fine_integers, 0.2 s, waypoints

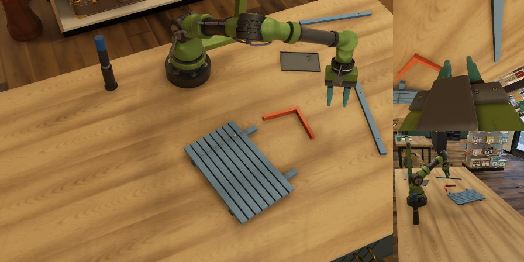R 387 375 83, 29 -4 -96, 55 83 13, 38. Camera 1026 -385 1171, -53 22 -82, 38 92 -1
38737,37485,8259,8488,27192,686,3833

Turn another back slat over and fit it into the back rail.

39563,42329,8029,7115,28272,1628,3833
